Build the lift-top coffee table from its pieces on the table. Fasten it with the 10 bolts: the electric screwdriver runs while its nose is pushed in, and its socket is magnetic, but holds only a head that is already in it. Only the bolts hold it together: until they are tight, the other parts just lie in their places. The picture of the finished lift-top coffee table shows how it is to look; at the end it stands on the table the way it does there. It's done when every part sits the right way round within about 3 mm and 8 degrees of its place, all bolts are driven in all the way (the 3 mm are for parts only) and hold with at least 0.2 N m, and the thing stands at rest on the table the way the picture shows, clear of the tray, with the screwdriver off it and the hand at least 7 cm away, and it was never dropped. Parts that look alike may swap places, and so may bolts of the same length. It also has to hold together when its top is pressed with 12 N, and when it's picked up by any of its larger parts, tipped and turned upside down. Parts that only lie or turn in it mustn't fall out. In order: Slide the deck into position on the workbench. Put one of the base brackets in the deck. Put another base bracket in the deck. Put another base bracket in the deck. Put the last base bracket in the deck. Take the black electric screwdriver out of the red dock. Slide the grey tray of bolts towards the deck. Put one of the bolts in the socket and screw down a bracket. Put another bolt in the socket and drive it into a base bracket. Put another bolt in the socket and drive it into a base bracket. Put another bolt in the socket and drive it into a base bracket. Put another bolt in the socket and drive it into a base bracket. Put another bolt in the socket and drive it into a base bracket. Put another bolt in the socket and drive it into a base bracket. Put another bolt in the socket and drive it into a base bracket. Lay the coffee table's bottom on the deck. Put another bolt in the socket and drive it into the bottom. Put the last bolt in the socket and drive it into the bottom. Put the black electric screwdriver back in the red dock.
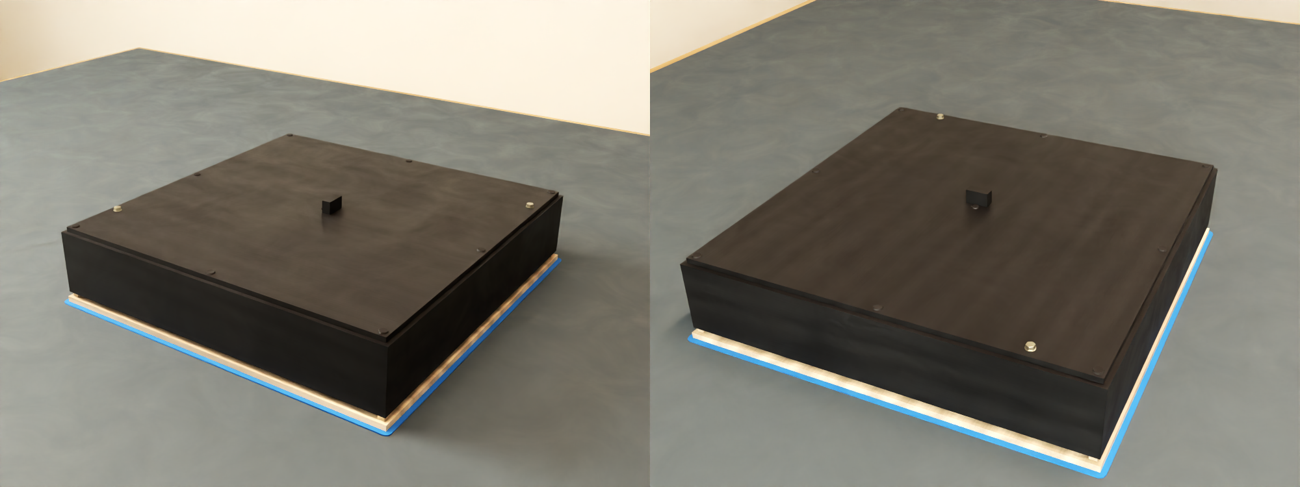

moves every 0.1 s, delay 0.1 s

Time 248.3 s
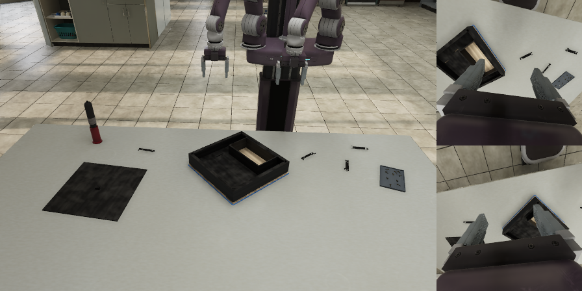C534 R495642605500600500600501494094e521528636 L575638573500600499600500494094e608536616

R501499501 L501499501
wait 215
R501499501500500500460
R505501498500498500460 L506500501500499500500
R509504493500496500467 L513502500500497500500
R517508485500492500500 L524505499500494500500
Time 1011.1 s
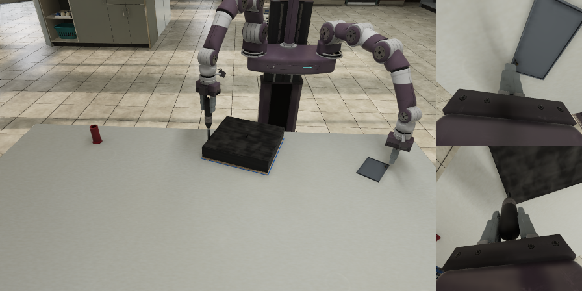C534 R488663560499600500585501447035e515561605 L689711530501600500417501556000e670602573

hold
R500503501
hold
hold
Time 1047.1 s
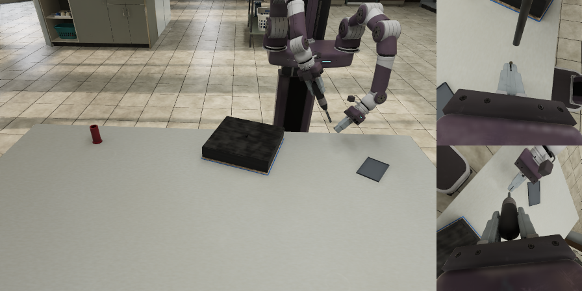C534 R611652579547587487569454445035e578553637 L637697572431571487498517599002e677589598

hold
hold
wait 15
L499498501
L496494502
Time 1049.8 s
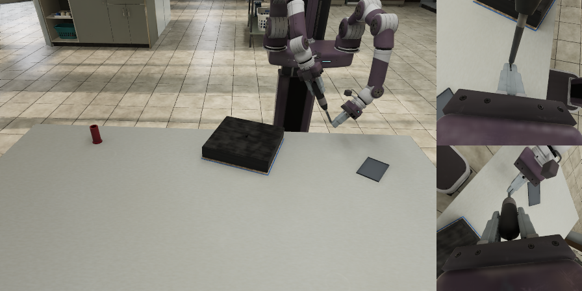C534 R611651579547587487570454445035e578553637 L633690574431571487498517599002e673583600

hold
hold
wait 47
R499499501498497500500
R499499501495491501500
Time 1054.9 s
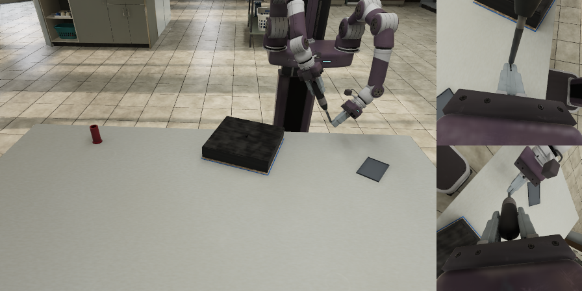C534 R611651579547587487569454445035e578553637 L633690574431571487498517599002e673582600

R499499501492486502500
R500499501490483503500
R500499501490483503500
R500499501490484503500
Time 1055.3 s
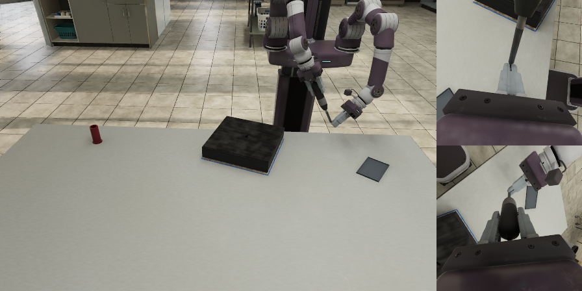C534 R611652579548587487579451463035e578554637 L633690574431571487498517599002e673582600

R500499501491484503500
R500498500491484503500
R501498501490484503500
R501498502490483503500
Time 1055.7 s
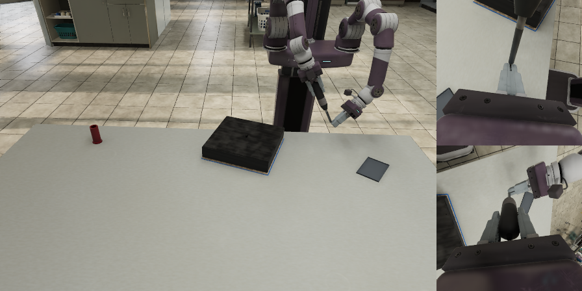C534 R611652579547587487587451489035e578555638 L633690574431571487498517599002e673582600

R500499502490483503500
R499499502491483502500
R499500502491484502500
R499499501491484503500
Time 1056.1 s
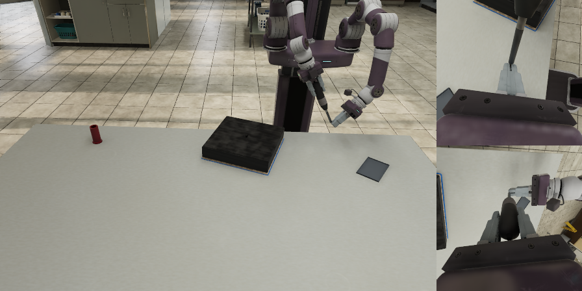C534 R611652580547587486588455518035e578555639 L633690574431571487498517599002e673582600

R499499501491484503500
R500498500491483503500
R500498501490483503500
R501498501490484503500
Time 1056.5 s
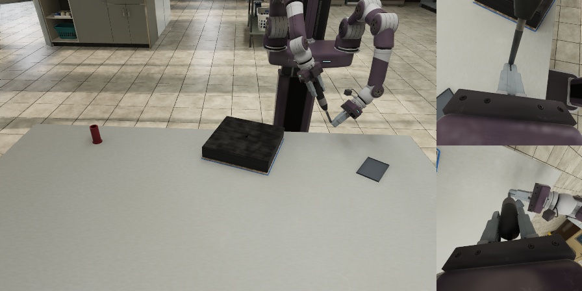C534 R611652579548587486582462543035e578557640 L633690574431571487498517599001e673582600

R501499501491484503500
R500499501491483503500
R500499502491484503500
R500499502490484503500
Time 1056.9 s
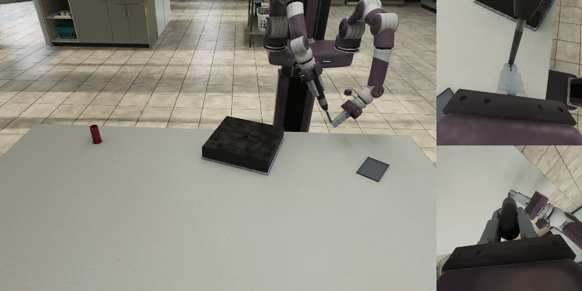C534 R612652579547587486570473566035e578558640 L633690574431571487498517599002e673583600

R500499502490483502500
R500498501491483502500
R500498501491484502500
R500498501491484502500
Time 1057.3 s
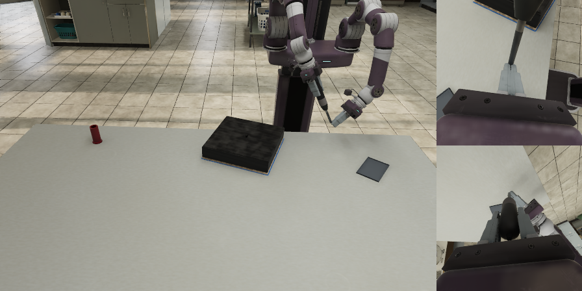C534 R612652579547587486550487586035e578559642 L633690574431571487498517599001e673582600

R500499502491483502500
R500499502491483502500
R500499502490483502500
R501498502491483502500 L499500501
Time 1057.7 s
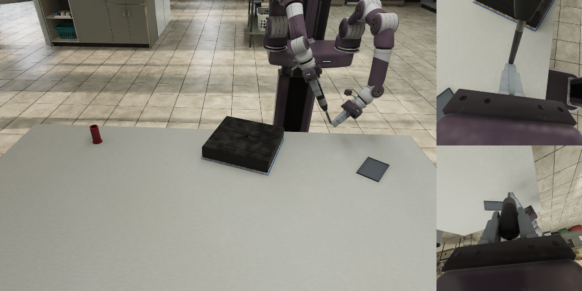C534 R612652579546587485531499595035e578560642 L633690574431571487498517599000e673582600

R501498501493487501500
R499498501501503499500 L500499501
hold
hold
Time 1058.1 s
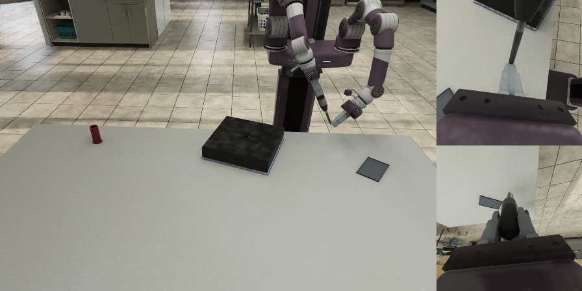C534 R612652580546588485518507598035e578560643 L633690574431571487498517599000e673583600

hold
R500498501
hold
hold
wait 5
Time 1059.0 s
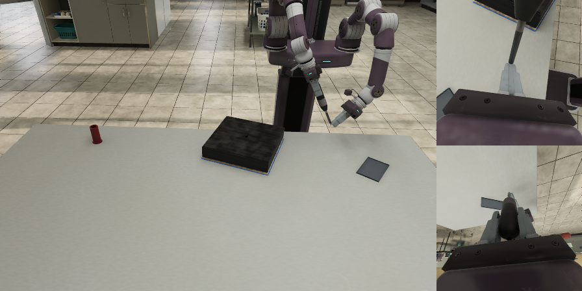C534 R612652580546588485521505598035e578560643 L633690574431571487498517599000e673582600

hold
hold
hold
hold
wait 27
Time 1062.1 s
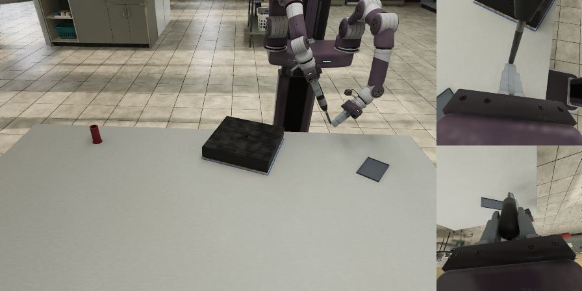C534 R612652580546588485521505598035e578560643 L633690574431571487498517599000e673582600

hold
hold
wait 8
L500499501500500500514
L500499501500500500510
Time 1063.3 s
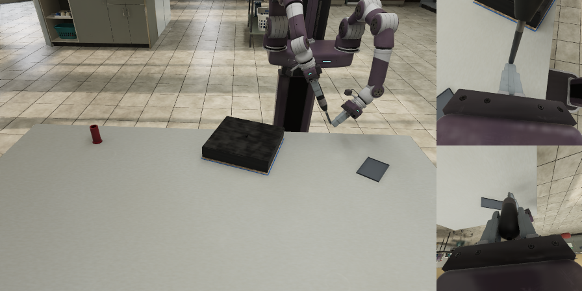C534 R612652580546588485521505598035e578560643 L633690574431571487498517599000e673582600

hold
hold
hold
L502498501
L505497502
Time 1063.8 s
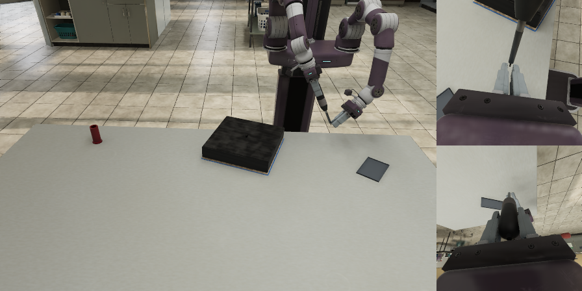C534 R612652580546588485521505598035e578560643 L633690574431571487498517599010e673582600

R499496502 L512496501498501498500
R498494502 L522496499496503495500
R493492501502504500500e499491497 L533499497493506491500
R488492500505509502500 L543503496490509486508
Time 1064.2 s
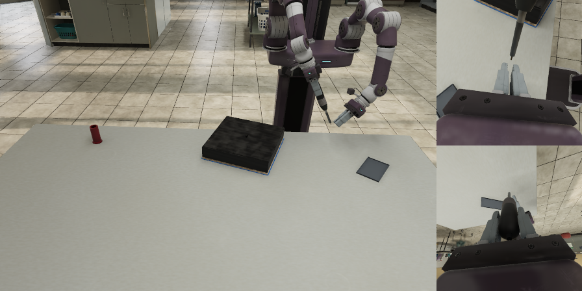C534 R611651580546588485522505597035e578559643 L640689573433573486502520598010e678580601

R482495499508516504500e499483489 L551505495488513482500
R477500499511522505500 L556506496488516479500e517491509
R473501498513527506500 L558503498490518478500
R470503499514530507500 L560503500492519478500
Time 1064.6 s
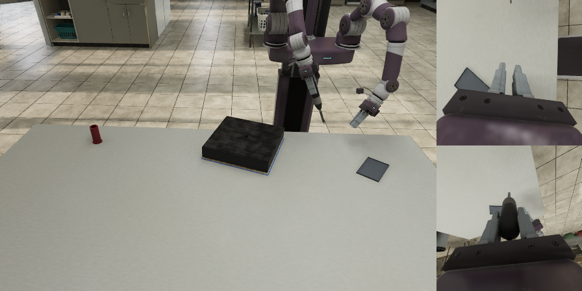C534 R605650579539591486541497591035e577553640 L658690571447584484523532592018e684577603

R470501498513531507500 L562500502495521478500
R471501499511530507500 L563499505498522478500
R471500500510530508500 L563496507500523479500
R471499501510531509500 L561494508501524480500
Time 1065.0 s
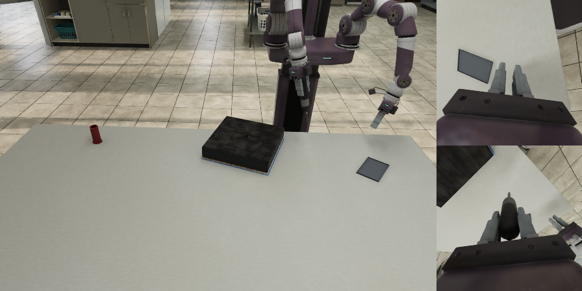C534 R593652578524597490576488564035e576551637 L683691572470595489557527577018e692573605

R471498501509531509500 L558494509502524482500
R470498502507531509500 L553495510503522483500
R474499502505527508500 L541499509503517486500
R478502503504522507500 L528504507502512490500
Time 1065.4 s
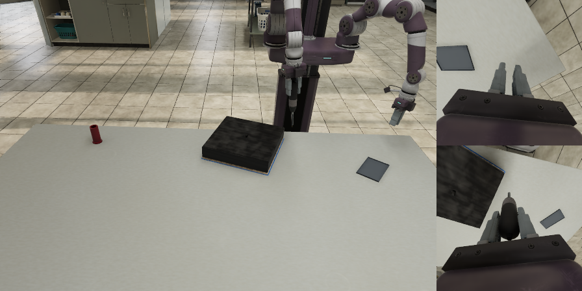C534 R581651578508600496597493524035e575550634 L707689575491600497584509554018e699570606

R486504502503515505500 L514507505501507494500
R492505502 L506507502
R497503502500503501500 L501505501
hold
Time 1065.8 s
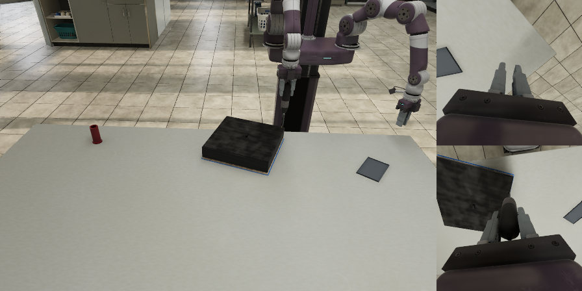C534 R574653578500600500600500501035e574551632 L715692577500600499590500544018e701572606

hold
hold
hold
hold
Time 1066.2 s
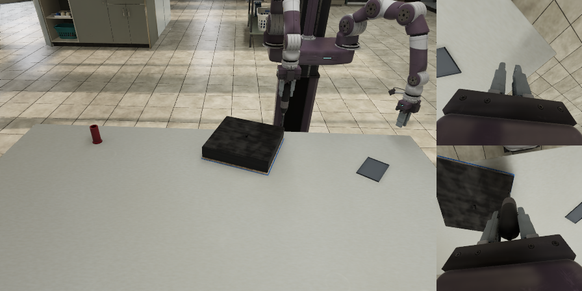C534 R574654579500600500600500500035e574551632 L715693577501600499590500544018e701573606

hold
hold
hold
hold
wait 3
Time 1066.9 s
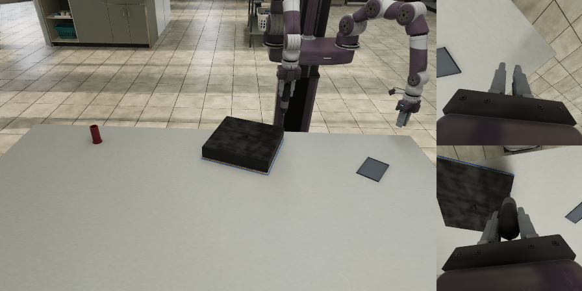C534 R574654579500600500600500500035e574551632 L715693577501600499590500544018e701573606

hold
hold
hold
hold
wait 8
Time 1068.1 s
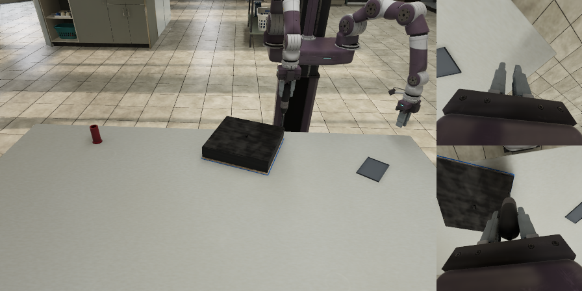C534 R574654579500600500600500500035e574551632 L715693577501600499590500544018e701573606

hold
hold
hold
hold
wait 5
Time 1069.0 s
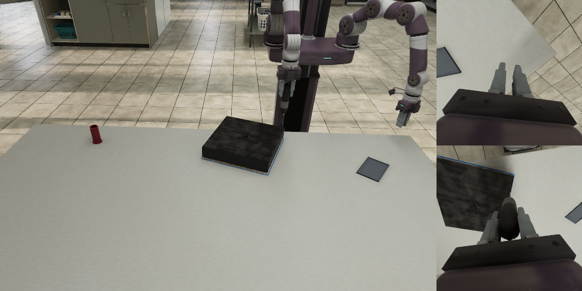C534 R574654579500600500600500500035e574551632 L715693577501600499590500544018e701573606

hold
hold
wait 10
R499499501
R499503502
